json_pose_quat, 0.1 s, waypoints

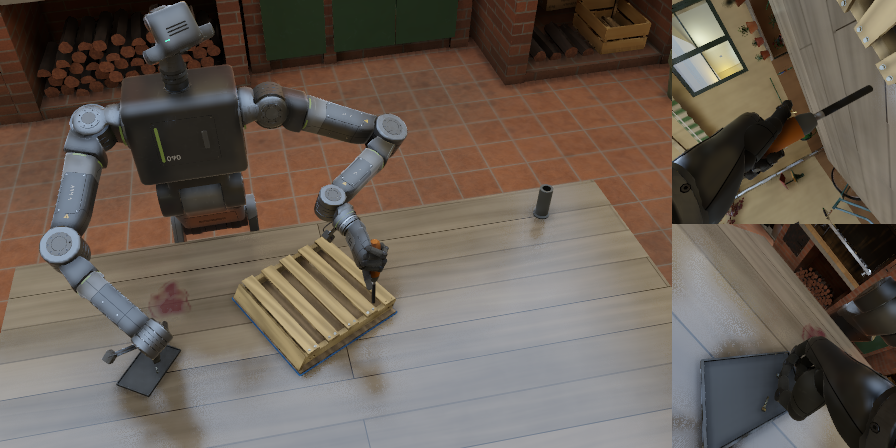R 421 -160 15, -4 3 -100, -96 -26 3, 0, tips 18 40 106, 20 52 108, 6 44 64, -10 43 57, -22 41 52. L 445 455 228, 35 88 -32, -91 40 8, 0, tips 65 -96 78, 21 -30 71, 6 -28 60, -11 -27 53, -28 -38 67. Base. Camera 1530 158 1415, -72 11 -68, 18 98 -4
{"right": {"position": [0.421, -0.160, 0.015], "rotation": [0.000, -0.795, 0.607, 0.024], "gripper": 0.000, "thumb": [0.018, 0.040, 0.106], "index": [0.020, 0.052, 0.108], "middle": [0.006, 0.044, 0.064], "ring": [-0.010, 0.043, 0.057], "little": [-0.022, 0.041, 0.052]}, "left": {"position": [0.445, 0.455, 0.228], "rotation": [0.470, -0.426, 0.691, 0.347], "gripper": 0.000, "thumb": [0.065, -0.096, 0.078], "index": [0.021, -0.030, 0.071], "middle": [0.006, -0.028, 0.060], "ring": [-0.011, -0.027, 0.053], "little": [-0.028, -0.038, 0.067]}, "base": [0.000, 0.000, 0.000]}

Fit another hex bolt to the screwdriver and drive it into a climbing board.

{"right": {"position": [0.424, -0.161, 0.018], "rotation": [0.017, -0.641, 0.766, 0.049], "thumb": [0.018, 0.046, 0.103], "index": [0.021, 0.047, 0.105], "middle": [0.006, 0.045, 0.063], "ring": [-0.010, 0.043, 0.056], "little": [-0.022, 0.041, 0.051]}, "left": {"position": [0.444, 0.455, 0.228], "rotation": [0.467, -0.428, 0.692, 0.346], "thumb": [0.064, -0.095, 0.080], "index": [0.022, -0.029, 0.067], "middle": [0.006, -0.031, 0.059], "ring": [-0.011, -0.028, 0.051], "little": [-0.028, -0.038, 0.066]}}
